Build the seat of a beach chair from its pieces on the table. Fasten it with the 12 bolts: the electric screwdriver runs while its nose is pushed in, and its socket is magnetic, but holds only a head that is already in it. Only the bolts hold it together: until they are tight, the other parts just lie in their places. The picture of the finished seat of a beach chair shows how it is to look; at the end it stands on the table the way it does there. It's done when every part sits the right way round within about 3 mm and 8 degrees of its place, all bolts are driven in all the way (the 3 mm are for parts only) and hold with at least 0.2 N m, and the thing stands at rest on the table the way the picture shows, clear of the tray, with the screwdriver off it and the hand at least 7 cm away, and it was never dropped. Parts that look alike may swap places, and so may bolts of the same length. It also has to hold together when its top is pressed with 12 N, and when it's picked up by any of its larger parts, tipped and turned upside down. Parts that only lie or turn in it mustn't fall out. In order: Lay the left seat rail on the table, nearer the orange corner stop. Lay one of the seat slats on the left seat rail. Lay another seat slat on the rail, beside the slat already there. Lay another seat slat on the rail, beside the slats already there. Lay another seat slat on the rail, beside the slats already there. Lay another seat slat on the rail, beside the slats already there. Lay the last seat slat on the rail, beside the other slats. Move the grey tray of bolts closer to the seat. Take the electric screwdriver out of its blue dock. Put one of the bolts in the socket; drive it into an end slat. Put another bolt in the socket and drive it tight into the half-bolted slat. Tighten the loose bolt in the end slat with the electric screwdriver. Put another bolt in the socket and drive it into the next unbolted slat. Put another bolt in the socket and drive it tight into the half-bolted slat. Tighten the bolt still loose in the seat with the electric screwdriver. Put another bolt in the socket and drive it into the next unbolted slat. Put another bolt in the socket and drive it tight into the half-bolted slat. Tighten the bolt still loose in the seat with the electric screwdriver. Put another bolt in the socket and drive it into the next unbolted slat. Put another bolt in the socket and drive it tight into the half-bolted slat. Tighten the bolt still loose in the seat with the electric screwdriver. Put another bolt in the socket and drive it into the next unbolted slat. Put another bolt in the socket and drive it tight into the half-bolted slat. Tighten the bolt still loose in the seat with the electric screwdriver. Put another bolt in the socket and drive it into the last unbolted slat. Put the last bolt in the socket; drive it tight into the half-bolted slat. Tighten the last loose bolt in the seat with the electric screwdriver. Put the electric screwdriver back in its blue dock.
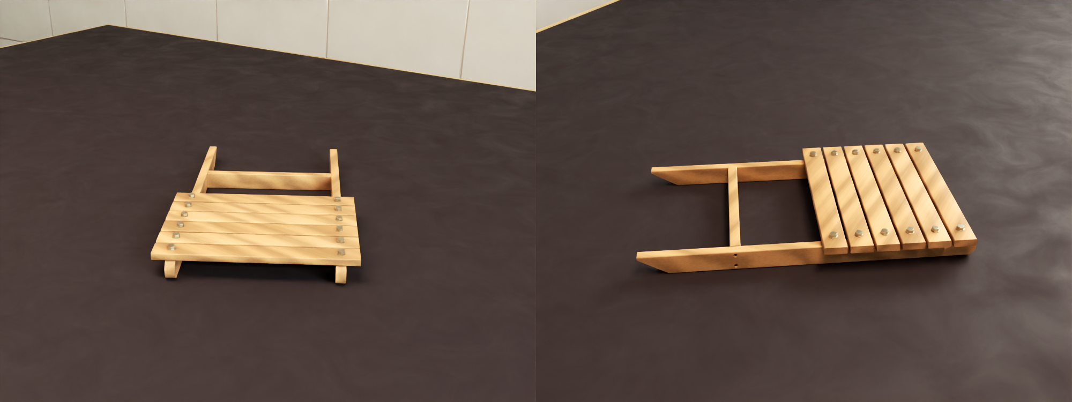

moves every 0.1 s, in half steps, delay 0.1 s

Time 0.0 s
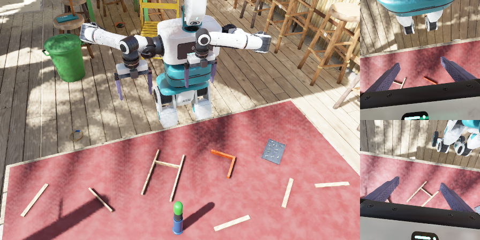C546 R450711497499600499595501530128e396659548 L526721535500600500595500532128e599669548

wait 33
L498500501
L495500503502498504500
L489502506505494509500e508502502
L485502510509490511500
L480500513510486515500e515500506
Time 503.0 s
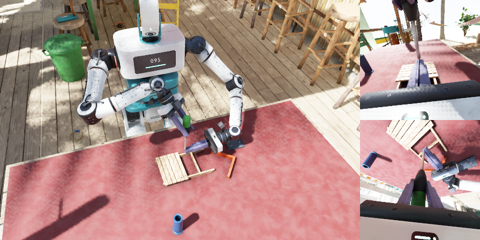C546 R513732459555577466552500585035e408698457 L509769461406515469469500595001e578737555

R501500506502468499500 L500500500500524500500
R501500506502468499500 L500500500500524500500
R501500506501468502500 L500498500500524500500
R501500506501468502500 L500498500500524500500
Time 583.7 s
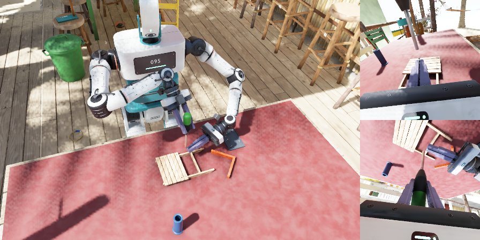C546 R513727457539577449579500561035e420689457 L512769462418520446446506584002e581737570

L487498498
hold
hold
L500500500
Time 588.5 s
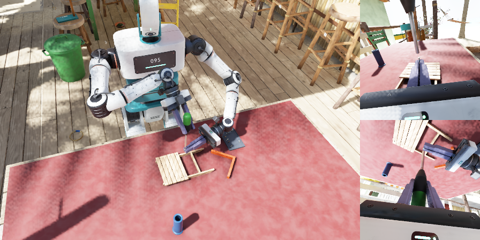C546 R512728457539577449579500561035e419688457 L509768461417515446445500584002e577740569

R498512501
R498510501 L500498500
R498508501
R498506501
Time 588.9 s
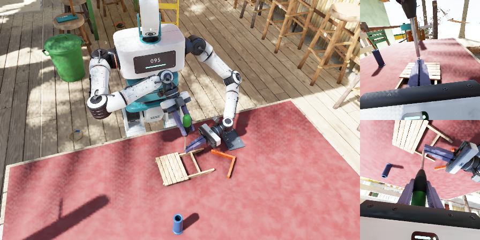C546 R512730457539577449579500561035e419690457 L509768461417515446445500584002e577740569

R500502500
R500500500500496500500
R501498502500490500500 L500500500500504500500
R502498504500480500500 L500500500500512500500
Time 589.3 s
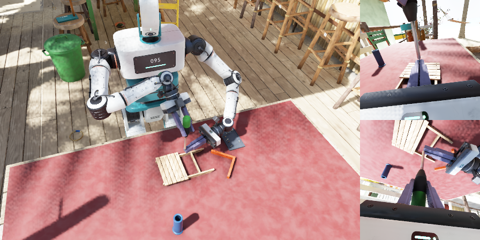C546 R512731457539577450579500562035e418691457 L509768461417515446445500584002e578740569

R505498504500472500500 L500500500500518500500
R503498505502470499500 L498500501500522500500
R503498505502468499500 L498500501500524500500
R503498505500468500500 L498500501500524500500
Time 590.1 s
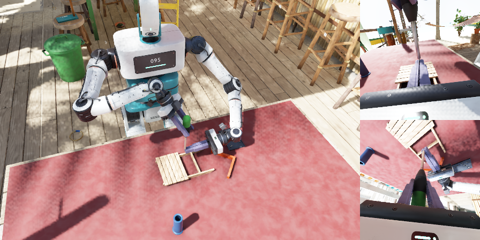C546 R514732459557577471545500589035e404693456 L509768461404515475474500597001e575739551

R502498508500466500500 L500500500499524498500
R502498508502468499500 L500502500499524498500
R501498506502474499500e485498502 L500502500500522500500
R499498503502482499500 L499500498500518500500
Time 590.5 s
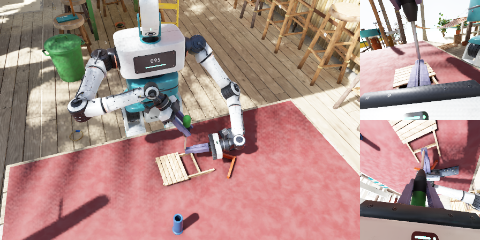C546 R514732461562577486522500598035e398695457 L509768461401515493493500600001e570737537

R499498503502490499500 L499500498500512500500
hold
L500500500
hold
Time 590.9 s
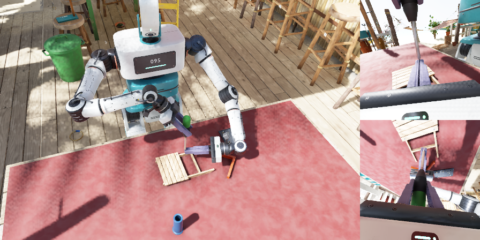C546 R514732461564577492513500599035e397694457 L509768461401514503503500600001e566735530

hold
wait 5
L500500500500500500514
L500500500500500500513
hold
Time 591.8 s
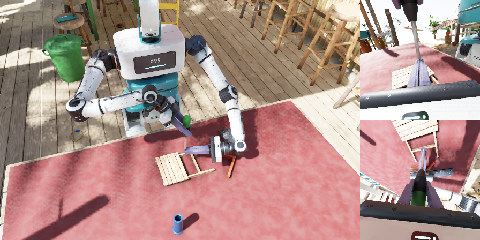C546 R514732461564577492513500599035e397694457 L509768461401514503503500600001e566735530

hold
R497498499
R491498500
R483500502498502501500
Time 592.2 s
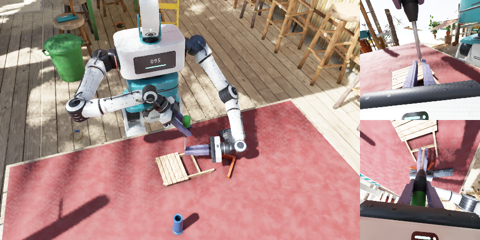C546 R514732461564577492513499599035e397694457 L509768461401514503503500600014e566735530

R472502504498508501500
R464508509500512500500
R461520512501518502500 L500502500501500497500
R460534515501520502500 L498506496502498492496e509490504
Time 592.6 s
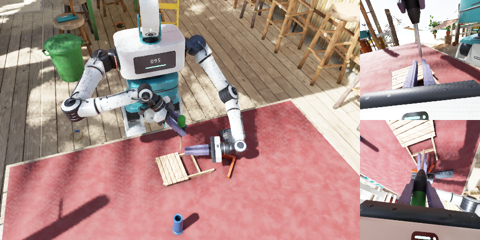C546 R507733463563577487520500598035e392695458 L509769461401514503503500600014e566735530

R466546517500514500500 L496512493504492477500
R471552518502508499500 L493520488506486465494
R481548515 L492528482507478450500
R486538508 L492532477508472443486
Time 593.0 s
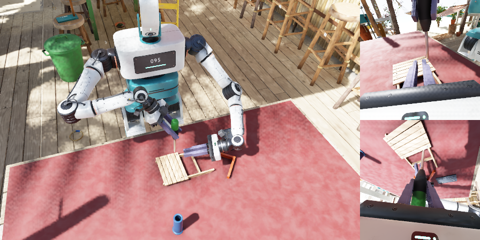C546 R500744466561577482530499596035e386700460 L507772459406535497495496600007e571733534

R493526504 L494532476504470445500
R496514502 L493534479502472453500
L489534483501478468500
L484534488499486482500
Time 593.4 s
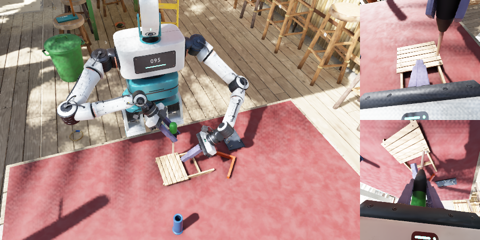C546 R499749467561577482529499596035e384704461 L505779454428567481473498596000e579726537

L487532493
L490530499
L496524502
L501516502
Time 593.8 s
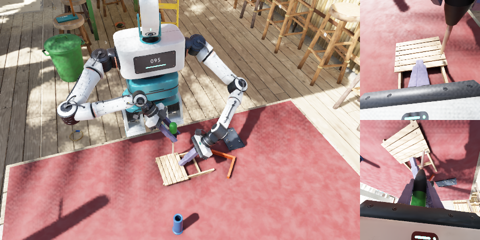C546 R499749467561577482529499596035e384704461 L503785453432570478469500595000e578727536

L503520505
L503522505
hold
hold
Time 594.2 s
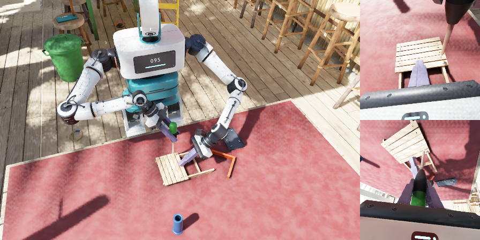C546 R499749467561577482529499596035e384704461 L503785452432569476468501595000e577727537

L504522507504500495500
hold
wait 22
R501502497
R501506497
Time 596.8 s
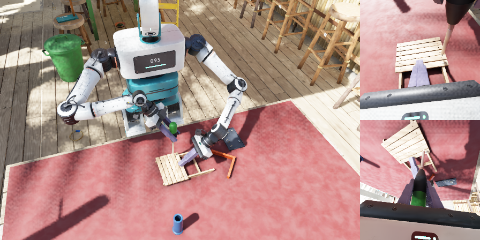C546 R499749467561577482529499596035e384704461 L503785452432569476468501595000e577727536

R499510498
R499510498
R499508498498502501500
R499506498
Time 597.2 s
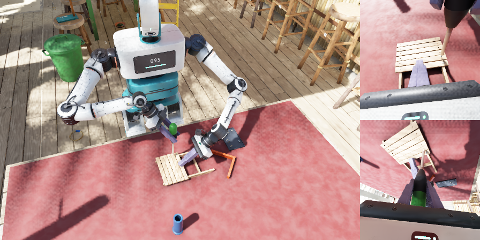C546 R499751467561577482529499596035e384705462 L503785452432569476468501595000e577727536

R500504500500500500500
R502504499
hold
R500502500
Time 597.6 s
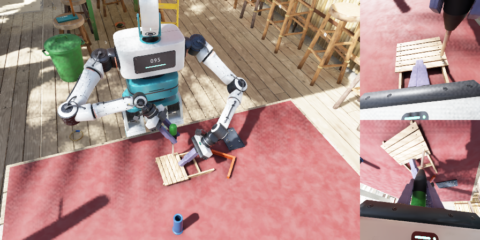C546 R499752466561577481530500595035e384705462 L503785452432569476468501595000e577727536

hold
hold
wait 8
R501500497
R501496497
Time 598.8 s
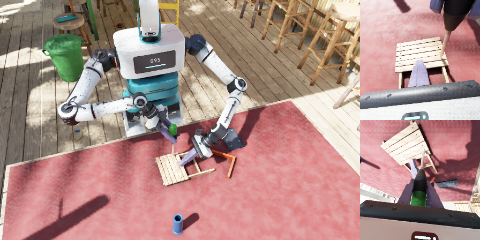C546 R499752467561577481530500595035e384706462 L503785452432569476468501595000e577727536

R499490498
R501482497
R501484497
R502488499
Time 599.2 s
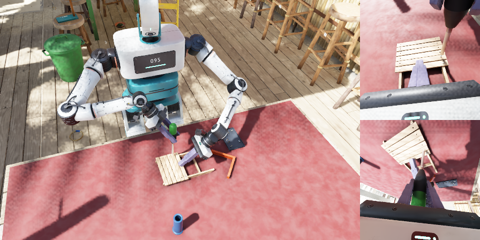C546 R498750466561577481530500595035e384705461 L503785452432569476468501595000e577727536

R502492499
hold
hold
hold
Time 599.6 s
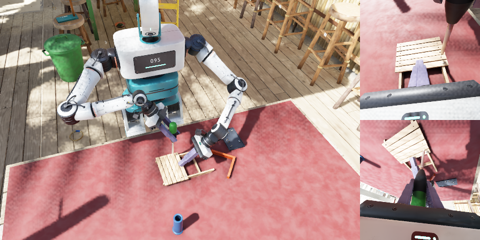C546 R499749466561577481530500595035e384704461 L503785452432569476468501595000e577727536

hold
hold
hold
hold
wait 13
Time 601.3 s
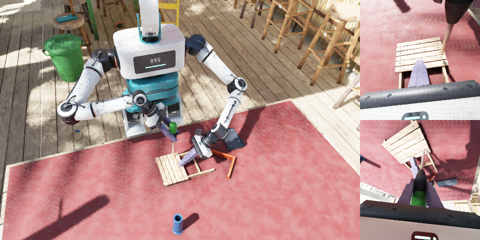C546 R499749466561577481530500595035e384704461 L503785452432569476468501595000e577727536

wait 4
R499500498
R500506500
R500510500
R500510500
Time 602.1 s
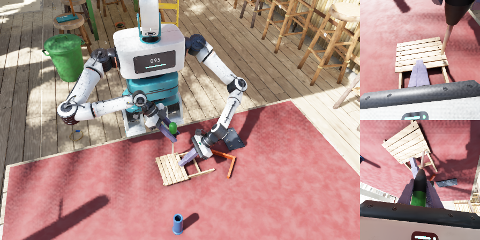C546 R499750467561577481530500595035e384704461 L503785452432570476468501595000e577727536

R500510500
R500508500
R500506500e500496500
R500504500
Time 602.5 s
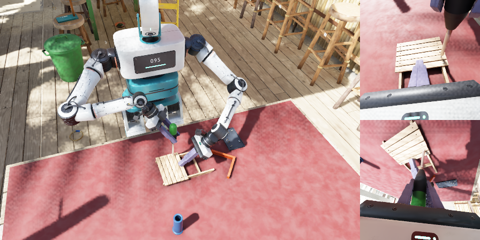C546 R499752467561577481530500595035e384706462 L503785452432570476468501595000e577727536

R501502497
R499502498
hold
R500500500
hold
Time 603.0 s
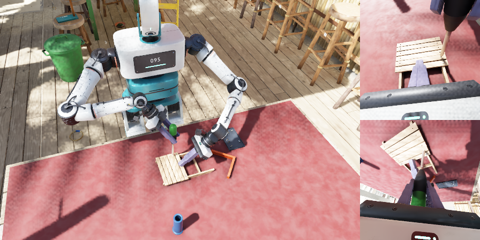C546 R499752467561577481530500595035e384705462 L503785452432570476468501595000e577727536

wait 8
R502502499
R502504499
R502504499
R501504497
hold
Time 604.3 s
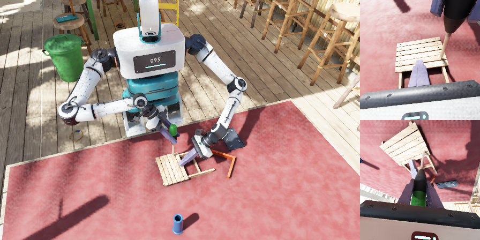C546 R499753467561577481530500595035e384706462 L503785452432570476468501595000e577727536

R499502498
R500502500
R500502500
hold
